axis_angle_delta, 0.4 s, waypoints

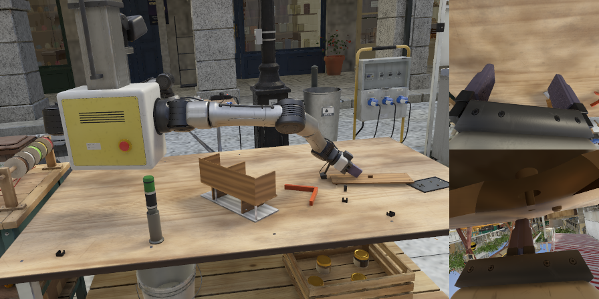R 280 -885 36, -2 -81 -58, 100 -4 1, 0. L 443 -63 252, 0 0 -100, 0 -100 0, 94. Base. Camera -1218 -575 629, 94 15 -30, 14 -99 -6

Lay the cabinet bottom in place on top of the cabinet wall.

right position: 0.0 -0.5 1.6; rotation: 0.98 0.17 0.06 0.7; gripper: 0.0
left position: 0.0 0.0 0.0
